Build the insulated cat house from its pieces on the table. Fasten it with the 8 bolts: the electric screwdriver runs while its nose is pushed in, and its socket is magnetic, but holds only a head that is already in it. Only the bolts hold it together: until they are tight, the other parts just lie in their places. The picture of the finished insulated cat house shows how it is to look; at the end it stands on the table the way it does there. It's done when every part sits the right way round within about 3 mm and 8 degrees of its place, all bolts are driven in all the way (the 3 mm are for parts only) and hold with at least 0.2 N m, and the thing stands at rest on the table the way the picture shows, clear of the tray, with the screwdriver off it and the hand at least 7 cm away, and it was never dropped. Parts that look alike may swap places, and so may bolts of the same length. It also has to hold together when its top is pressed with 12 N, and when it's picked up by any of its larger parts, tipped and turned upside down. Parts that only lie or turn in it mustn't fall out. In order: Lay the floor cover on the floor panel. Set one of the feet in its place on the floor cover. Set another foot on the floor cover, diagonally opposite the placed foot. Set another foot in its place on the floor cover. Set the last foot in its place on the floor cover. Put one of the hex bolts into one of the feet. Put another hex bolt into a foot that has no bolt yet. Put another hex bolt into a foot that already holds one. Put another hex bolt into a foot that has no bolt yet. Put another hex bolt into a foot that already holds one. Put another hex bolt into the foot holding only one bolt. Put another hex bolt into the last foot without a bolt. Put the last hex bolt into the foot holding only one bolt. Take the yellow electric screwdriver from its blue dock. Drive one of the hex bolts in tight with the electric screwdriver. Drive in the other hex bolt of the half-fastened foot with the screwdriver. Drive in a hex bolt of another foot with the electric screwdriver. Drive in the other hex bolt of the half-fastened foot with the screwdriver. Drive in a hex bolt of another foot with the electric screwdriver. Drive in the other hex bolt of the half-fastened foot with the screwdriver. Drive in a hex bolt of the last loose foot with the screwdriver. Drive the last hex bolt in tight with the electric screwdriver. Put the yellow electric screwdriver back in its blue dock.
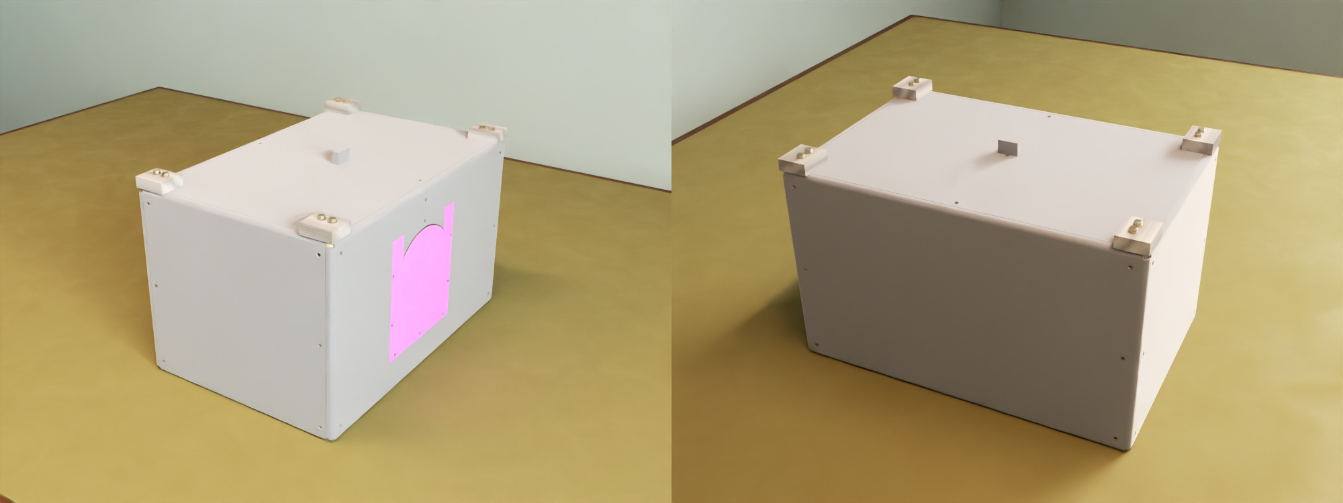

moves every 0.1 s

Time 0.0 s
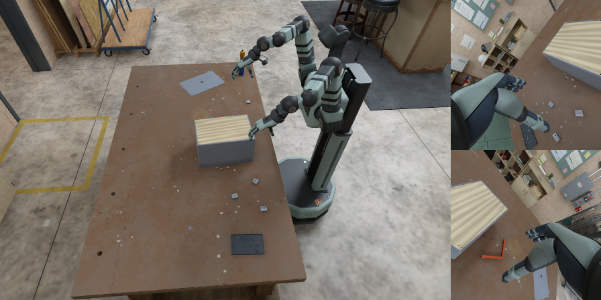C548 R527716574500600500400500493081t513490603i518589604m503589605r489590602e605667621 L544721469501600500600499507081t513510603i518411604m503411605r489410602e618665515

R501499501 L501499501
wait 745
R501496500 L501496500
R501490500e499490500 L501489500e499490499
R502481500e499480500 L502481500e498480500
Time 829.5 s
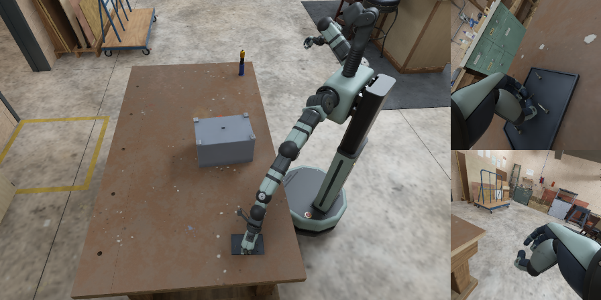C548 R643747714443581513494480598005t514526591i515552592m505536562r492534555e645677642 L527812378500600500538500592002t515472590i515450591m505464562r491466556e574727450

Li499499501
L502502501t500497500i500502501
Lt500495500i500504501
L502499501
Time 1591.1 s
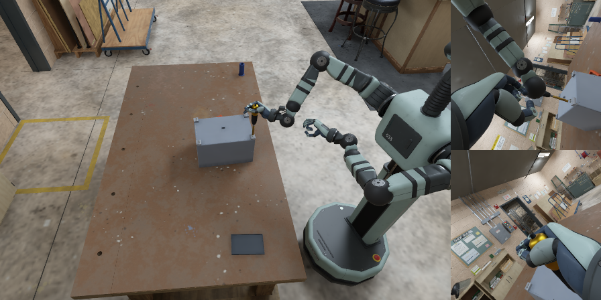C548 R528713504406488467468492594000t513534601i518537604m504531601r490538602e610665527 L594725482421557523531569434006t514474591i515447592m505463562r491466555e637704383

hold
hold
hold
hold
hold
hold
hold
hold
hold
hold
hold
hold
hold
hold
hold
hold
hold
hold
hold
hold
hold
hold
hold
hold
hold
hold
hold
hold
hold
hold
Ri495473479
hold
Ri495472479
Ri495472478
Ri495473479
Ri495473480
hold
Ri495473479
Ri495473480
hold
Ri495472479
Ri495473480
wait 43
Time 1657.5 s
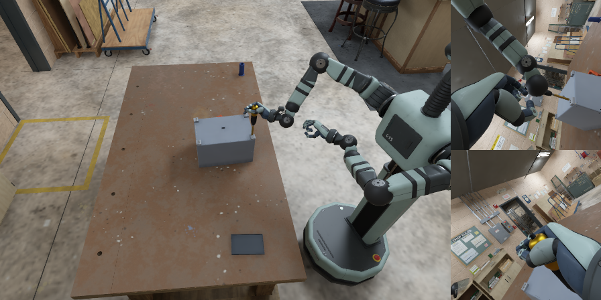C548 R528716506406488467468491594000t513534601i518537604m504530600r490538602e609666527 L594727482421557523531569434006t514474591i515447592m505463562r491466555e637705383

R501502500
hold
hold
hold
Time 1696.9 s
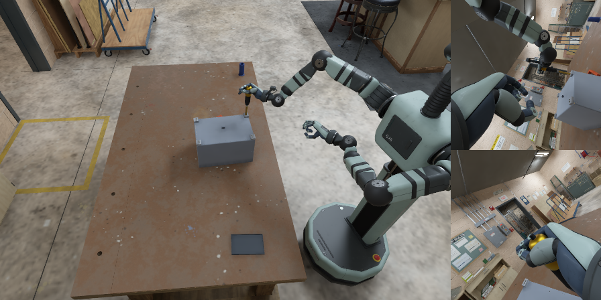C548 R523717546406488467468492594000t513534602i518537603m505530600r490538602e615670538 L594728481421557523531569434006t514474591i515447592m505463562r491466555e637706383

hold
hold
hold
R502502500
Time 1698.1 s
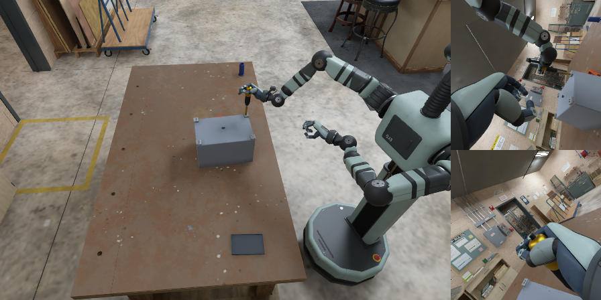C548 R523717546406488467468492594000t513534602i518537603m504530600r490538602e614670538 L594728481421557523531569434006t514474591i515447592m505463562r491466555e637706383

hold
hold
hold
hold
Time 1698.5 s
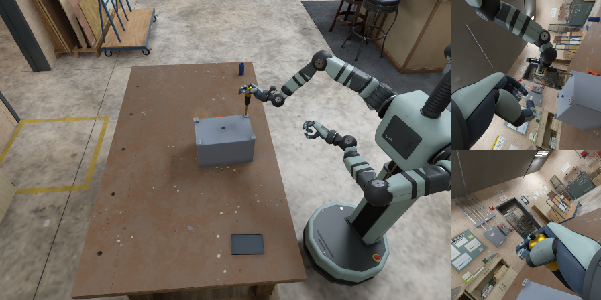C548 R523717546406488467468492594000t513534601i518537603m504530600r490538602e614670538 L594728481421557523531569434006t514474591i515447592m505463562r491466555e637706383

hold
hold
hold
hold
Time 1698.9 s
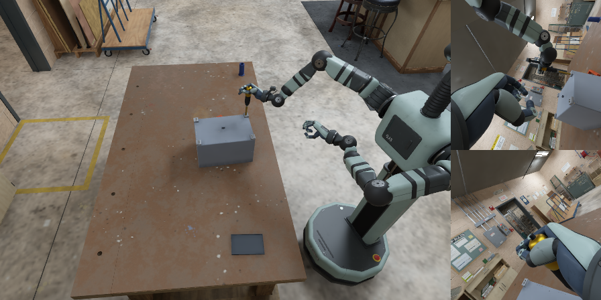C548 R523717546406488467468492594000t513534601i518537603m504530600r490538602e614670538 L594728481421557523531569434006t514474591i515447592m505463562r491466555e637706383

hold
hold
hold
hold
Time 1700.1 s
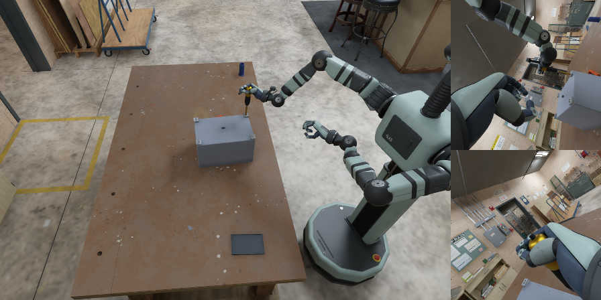C548 R523717546406488467468492594000t513534601i518537603m504530600r490538602e614670538 L594728481421557523531569434006t514474591i515447592m505463562r491466555e637706383

hold
hold
hold
hold
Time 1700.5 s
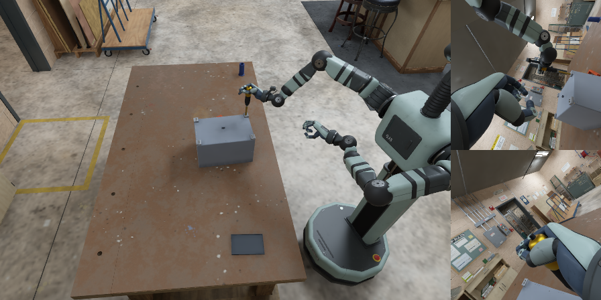C548 R523717546406488467468492594000t513534601i518537603m504530600r490538602e614670538 L594728481421557523531569434006t514474591i515447592m505463562r491466555e637706383

hold
hold
Ri495472478
hold
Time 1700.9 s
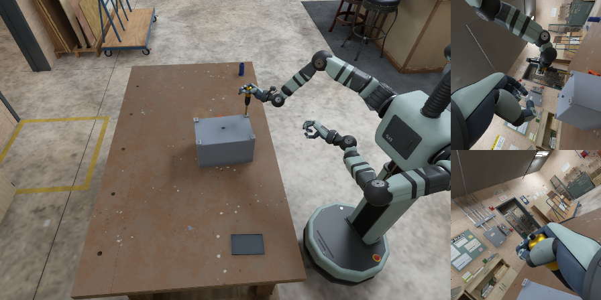C548 R523717546406488467468492594000t513534601i518537603m504530600r490538602e614670538 L594728481421557523531569434006t514474591i515447592m505463562r491466555e637706383

hold
hold
hold
hold
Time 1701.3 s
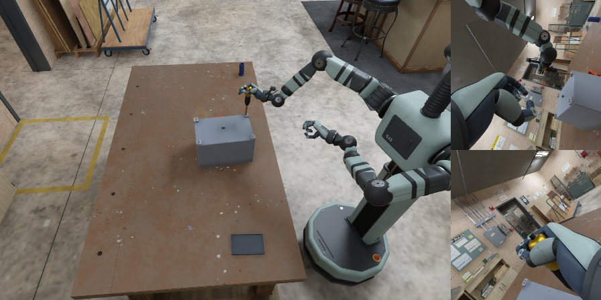C548 R523717546406488467468492594000t513534601i518537603m504530600r490538602e614670538 L594728481421557523531569434006t514474591i515447592m505463562r491466555e637706383

hold
hold
hold
hold
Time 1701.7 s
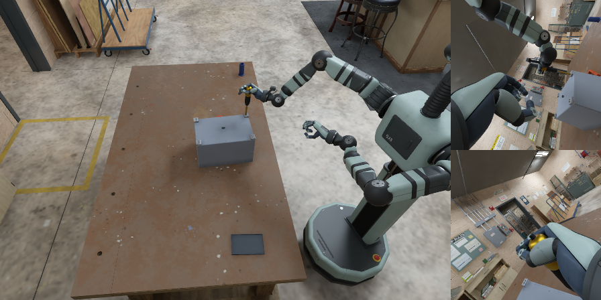C548 R523717546406488467468492594000t513534601i518537603m504530600r490538602e614670538 L594728481421557523531569434006t514474591i515447592m505463562r491466555e637706383

hold
hold
hold
hold
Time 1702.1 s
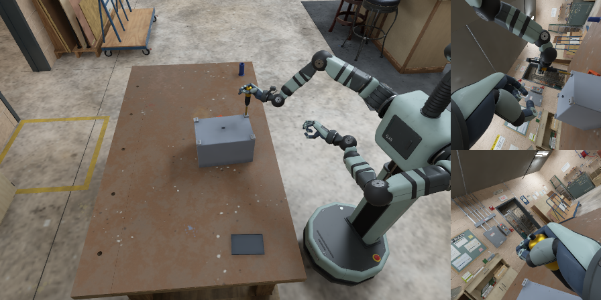C548 R523717546406488467468492594000t513534601i518537603m504530600r490538602e614670538 L594728481421557523531569434006t514474591i515447592m505463562r491466555e637706383

hold
hold
hold
hold
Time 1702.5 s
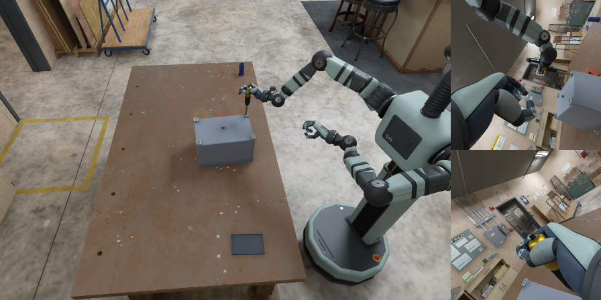C548 R523717546406488467468492594000t513534601i518537603m504530600r490538602e614670538 L594728481421557523531569434006t514474591i515447592m505463562r491466555e637706383

hold
hold
hold
hold
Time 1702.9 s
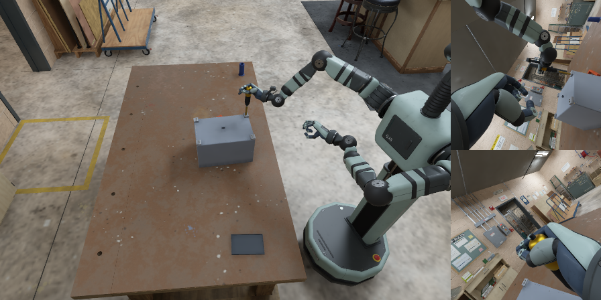C548 R523717546406488467468492594000t513534601i518537603m504530600r490538602e614670538 L594728481421557523531569434006t514474591i515447592m505463562r491466555e637706383

hold
hold
hold
hold
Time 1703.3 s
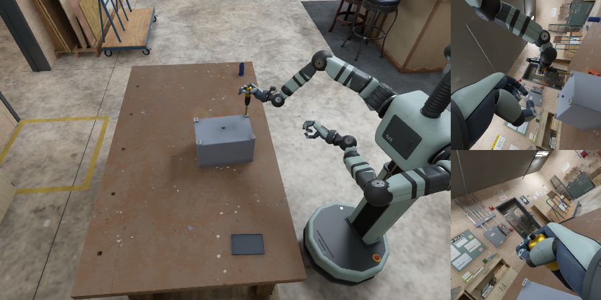C548 R523717546406488467468492594000t513534601i518537603m504530600r490538602e614670538 L594728481421557523531569434006t514474591i515447592m505463562r491466555e637706383

hold
hold
R501500500
R501498500
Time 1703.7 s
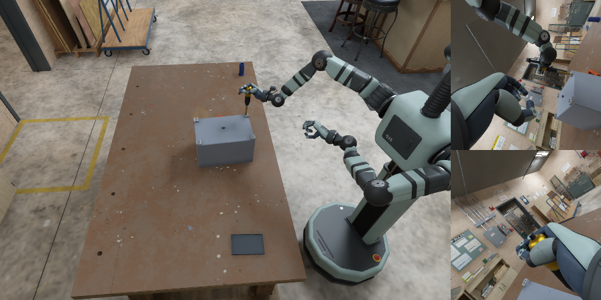C548 R523717546406488467468492594000t513534601i518537603m504530600r490538602e615670538 L594728481421557523531569434006t514474591i515447592m505463562r491466555e637706383

R502496500
R503493500i495471477
R503490500
R502486500
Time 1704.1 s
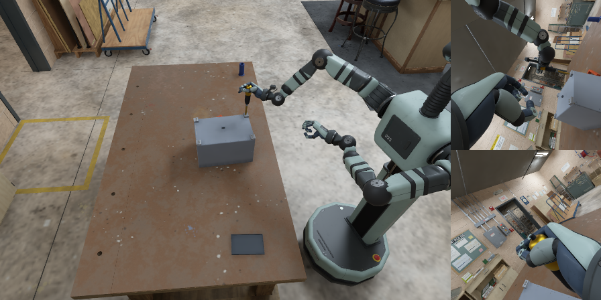C548 R523715547406488467468492594000t513534601i518536603m504530600r490538602e615669539 L593728482421557523531569434006t514474591i515447592m505463562r491466555e637706383

R502487502
R502490504
R501493505
R500496504
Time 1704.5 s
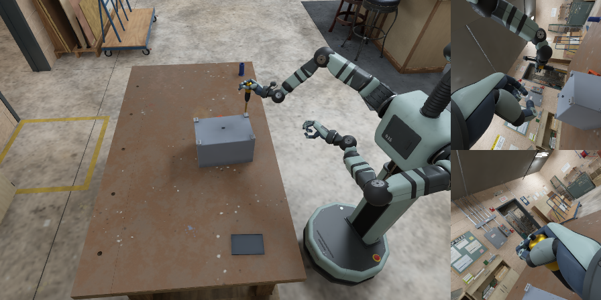C548 R523712549406487467468492594000t513534601i518536603m504530600r490538602e617667540 L594728482421557523531569434006t514474591i515447592m505463562r491466555e637706383

R501498502
hold
hold
hold
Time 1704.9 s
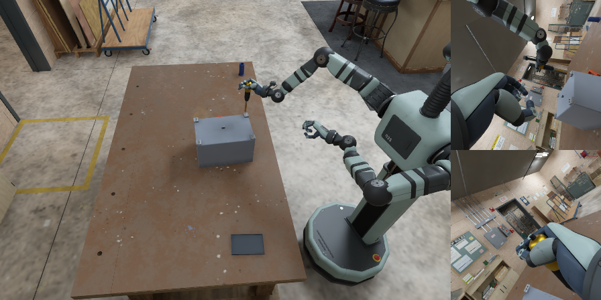C548 R523712549406487467468492594000t513534601i518536603m504530600r490538602e617667540 L594728482421557523531569434006t514474591i515447592m505463562r491466555e637706383

hold
hold
hold
hold
hold
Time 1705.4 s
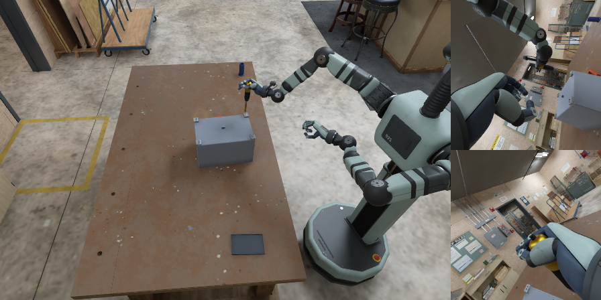C548 R523712549406487467468492594000t513534601i518536603m504530600r490538602e617667540 L594728482421557523531569434006t514474591i515447592m505463562r491466555e637706383

Ri495472477
hold
hold
Ri495472478
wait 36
R501498499
R501499499500500499500
R500500499500500498500
R499500499500500497500
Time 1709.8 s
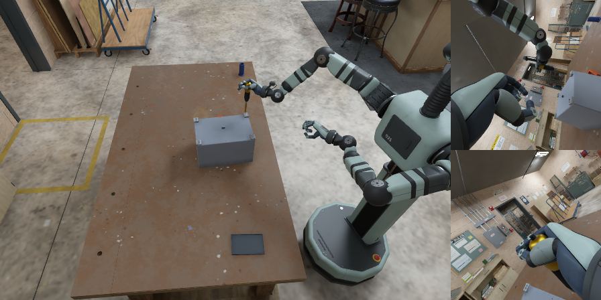C548 R522713549406489467468492594000t513534601i518536603m504530600r490538602e617667540 L594728482421557523531569434006t514474591i515447592m505463562r491466555e637706383

R499499499499500497500
R500499500
R501499500500500498500
hold
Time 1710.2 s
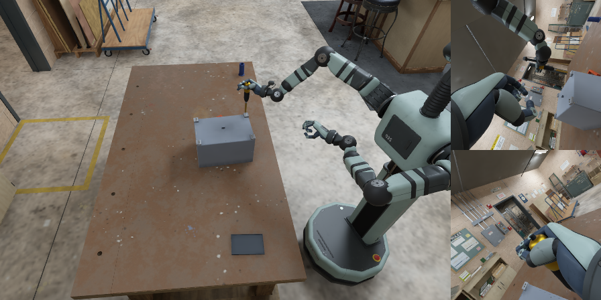C548 R521713550406491467468494594000t513534601i518536603m504530600r490538602e618667541 L594728482421557523531569434006t514474591i515447592m505463562r491466555e637706383

hold
Ri495472478
hold
hold
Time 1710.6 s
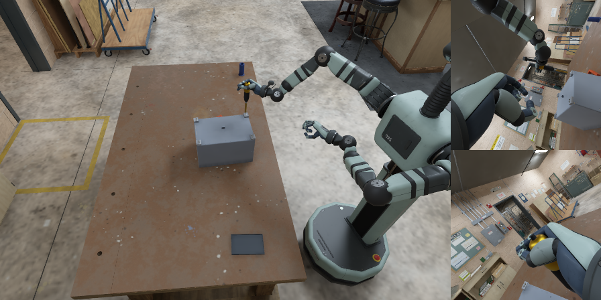C548 R521713549406491467468494594000t513534601i518537603m504530600r490538602e618667542 L594728482421557523531569434006t514474591i515447592m505463562r491466555e637706383

Rt508519491
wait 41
Ri495472478
hold
hold
hold
hold
hold
hold
hold
R502500499
R503502499
hold
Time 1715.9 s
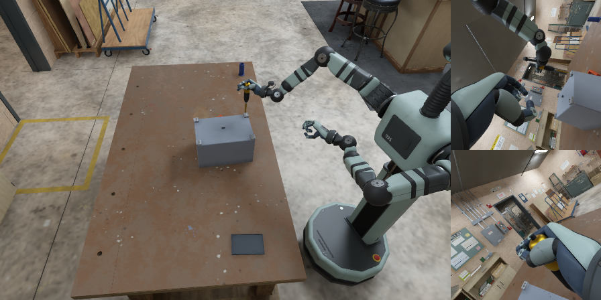C548 R521714549406491467468494594000t513534601i518537603m504530600r490538602e618667541 L594728482421557523531569434006t514474591i515447592m505463562r491466555e637706383

hold
R502498499
hold
hold
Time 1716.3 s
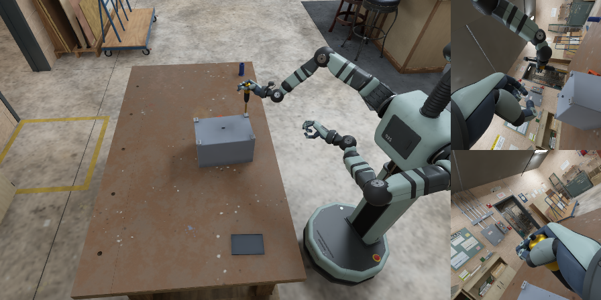C548 R522714550406491467468494594000t513534601i518537603m504530600r490538602e618667541 L594728482421557523531569434006t514474591i515447592m505463562r491466555e637706383

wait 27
Ri495472478
hold
hold
hold
hold
hold
hold
hold
hold
hold
hold
hold
hold
hold
hold
hold
hold
hold
hold
hold
hold
hold
hold
hold
hold
R502499499 L502500499
R502500499 L502501499
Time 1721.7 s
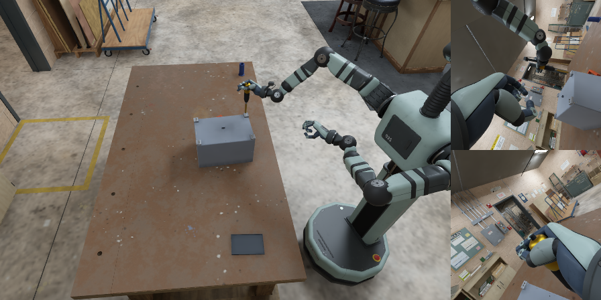C548 R522714550406491467468494594000t513534601i518536603m504530600r490538602e618667541 L594728482421557523531569434006t514474591i515447592m505463562r491466555e637706383

R502500499 L502502499
hold
hold
hold
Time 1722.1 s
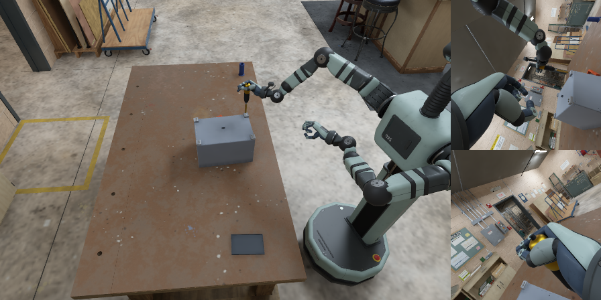C548 R521715549406491467468494594000t513534601i518536603m504530600r490538602e618668541 L594729482421557523531569434006t514474591i515447592m505463562r491466555e637706383

hold
hold
hold
hold
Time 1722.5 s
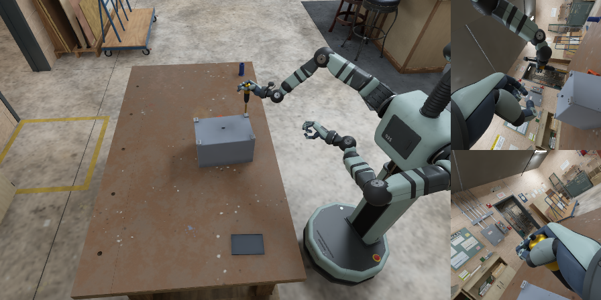C548 R521715549406491467468494594000t513534601i518536603m504530600r490538602e618668541 L594729482421557523531569434006t514474591i515447592m505463562r491466555e637706383

hold
hold
hold
hold
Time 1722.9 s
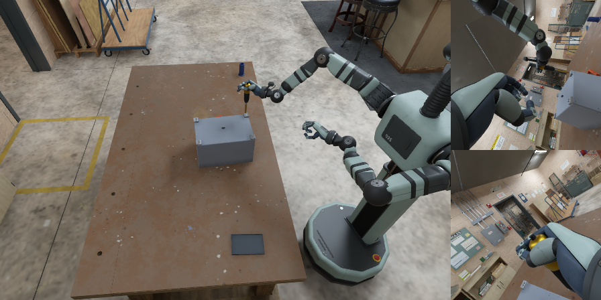C548 R521715549406491467468494594000t513534601i518536603m504530600r490538602e618668541 L594729482421557523531569434006t514474591i515447592m505463562r491466555e637706383

hold
Ri495472478
hold
hold
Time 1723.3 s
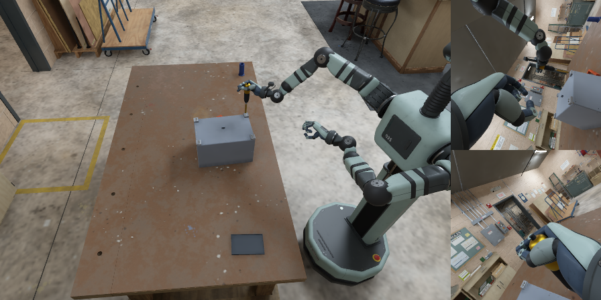C548 R522715550406491467468494594000t513534601i518536603m504530600r490538602e618668541 L594729482421557523531569434006t514474591i515447592m505463562r491466555e637706383

hold
hold
hold
hold
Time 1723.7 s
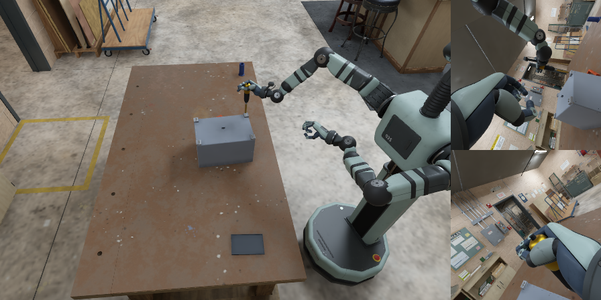C548 R522715550406491467468494594000t513534601i518536603m504530600r490538602e618668541 L594729482421557523531569434006t514474591i515447592m505463562r491466555e637706383

hold
hold
hold
hold
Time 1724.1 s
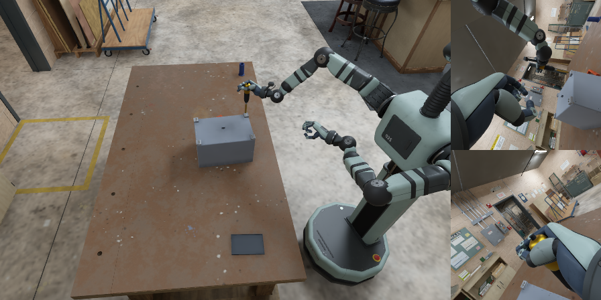C548 R522715550406491467468494594000t513534601i518536603m504530600r490538602e618668541 L594729482421557523531569434006t514474591i515447592m505463562r491466555e637706383

hold
hold
hold
hold
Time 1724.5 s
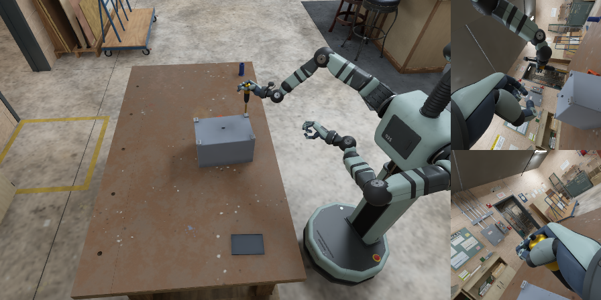C548 R522715550406491467468494594000t513534601i518536603m504530600r490538602e618668541 L594729482421557523531569434006t514474591i515447592m505463562r491466555e637706383

hold
hold
hold
hold
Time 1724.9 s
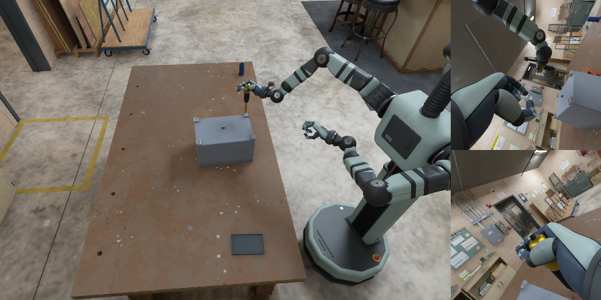C548 R522715550406491467468494594000t513534601i518536603m504530600r490538602e618668541 L594729482421557523531569434006t514474591i515447592m505463562r491466555e637706383

hold
hold
hold
hold
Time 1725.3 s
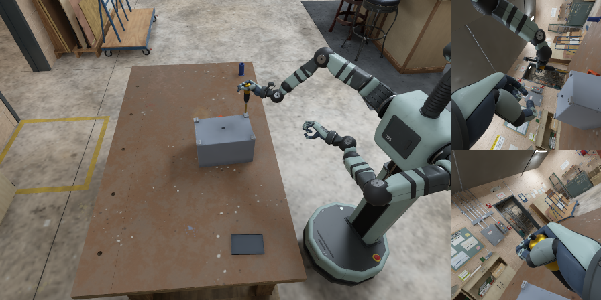C548 R522715550406491467468494594000t513534601i518536603m504530600r490538602e618668541 L594729482421557523531569434006t514474591i515447592m505463562r491466555e637706383

hold
hold
hold
hold
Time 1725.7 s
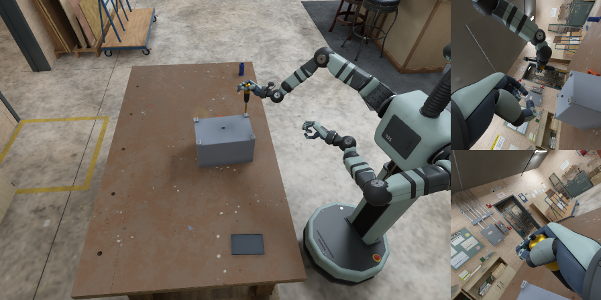C548 R522715550406491467468494594000t513534601i518536603m504530600r490538602e618668541 L594729482421557523531569434006t514474591i515447592m505463562r491466555e637706383

hold
hold
hold
hold
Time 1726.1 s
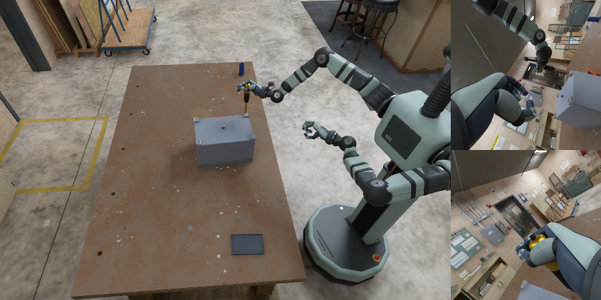C548 R522715550406491467468494594000t513534601i518536603m504530600r490538602e618668541 L594729482421557523531569434006t514474591i515447592m505463562r491466555e637706383

hold
hold
hold
hold
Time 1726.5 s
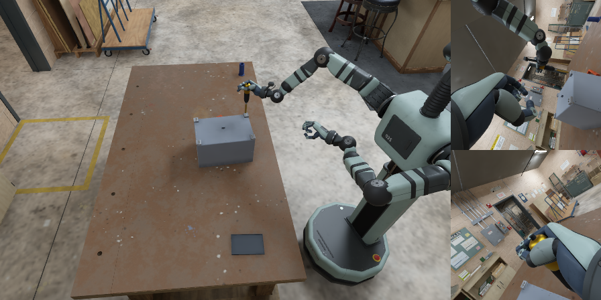C548 R522715550406491467468494594000t513534601i518536603m504530600r490538602e618668541 L594729482421557523531569434006t514474591i515447592m505463562r491466555e637706383

hold
R502499499
R502501499
R502502499
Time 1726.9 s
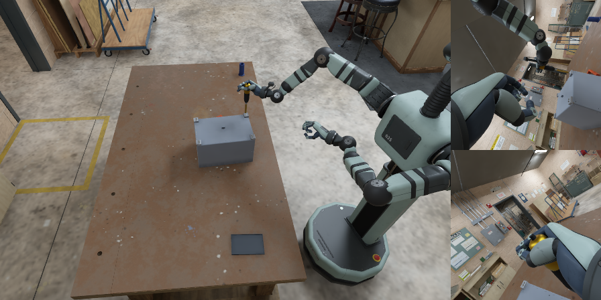C548 R521715549406491467468494594000t513534601i518536603m504530600r490538602e618668541 L594729481421557523531569434006t514474591i515447592m505463562r491466555e637706383

R502503500500500500500
hold
R502503501i495472478
R502503500
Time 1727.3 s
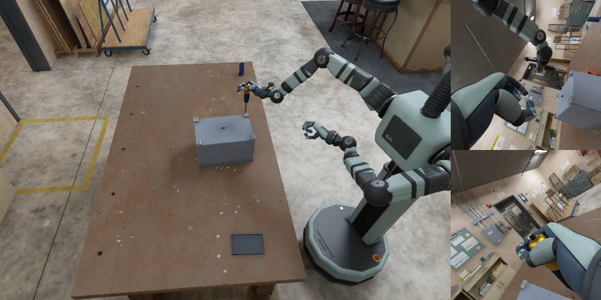C548 R521715549406491467468494594000t513534601i518536603m504530600r490538602e617668541 L594729481421557523531569434006t514474591i515447592m505463562r491466555e637706383

R502503500
R502503500
hold
hold
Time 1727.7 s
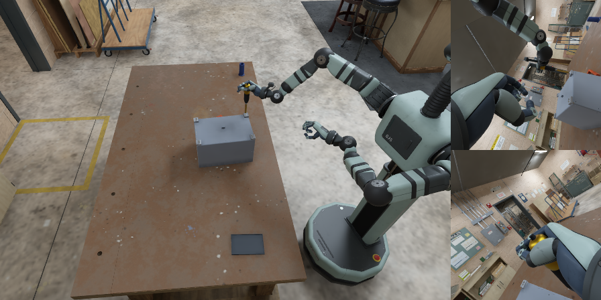C548 R521715549406491467468494594000t513534601i518537603m505530600r490538602e617669541 L594729481421557523531569434006t514474591i515447592m505463562r491466555e637706383

R502503500
R502503500
hold
hold
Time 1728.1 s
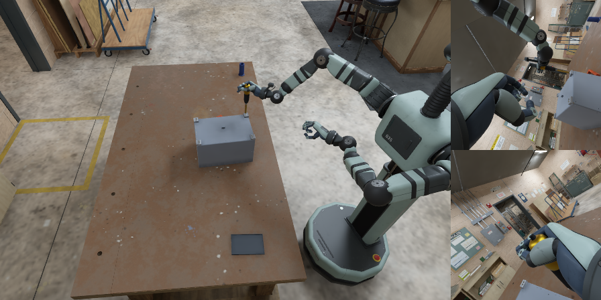C548 R521716549406491467468494594000t513534601i518537603m505530600r490538602e617669541 L594729481421557523531569434006t514474591i515447592m505463562r491466555e637706383

hold
hold
hold
hold
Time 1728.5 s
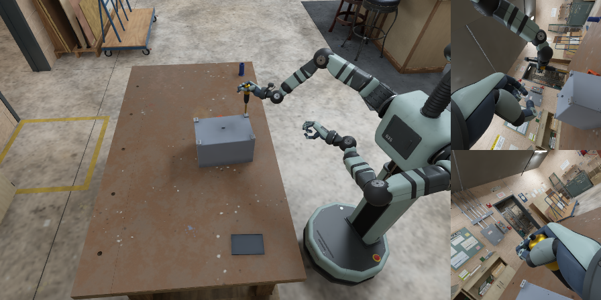C548 R521716549406491467468494594000t513534601i518537603m505530600r490538602e617669541 L594729481421557523531569434006t514474591i515447592m505463562r491466555e637706383

hold
hold
Re503510507
R502503500
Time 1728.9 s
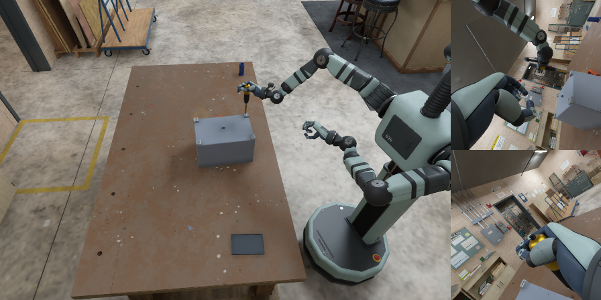C548 R521716549406491467468494594000t513534601i518537603m505530600r490538602e618670542 L594729481421557523531569434006t514474591i515447592m505463562r491466555e637706383

R503503501
hold
hold
hold
